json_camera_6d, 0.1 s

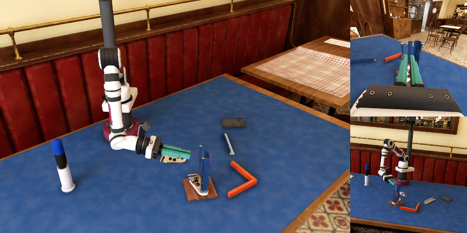R 41 132 1040, 98 20 -4, -15 55 -82, 6. Camera 804, 0 -85 -52
{"arm": {"position": [0.041, 0.132, 1.040], "rotation": [0.143, -0.809, -0.570, -0.152, 0.551, -0.820], "gripper": 0.006}}

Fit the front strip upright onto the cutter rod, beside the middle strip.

{"arm": {"position": [0.034, 0.120, 1.036], "rotation": [0.145, -0.811, -0.566, -0.148, 0.548, -0.823], "gripper": 0.008}}
